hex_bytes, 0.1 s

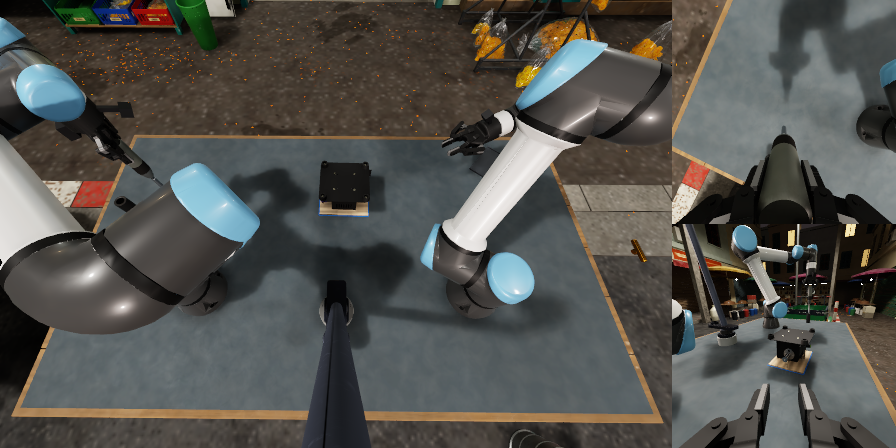R 381 675 600, -91 21 -36, -37 0 93, 30. L -554 537 462, 2 100 2, 46 1 -89, 36. Camera 842, 0 90 43, 100 0 0

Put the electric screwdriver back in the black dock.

800800800800800800A4D6ED7A7810800800800B06
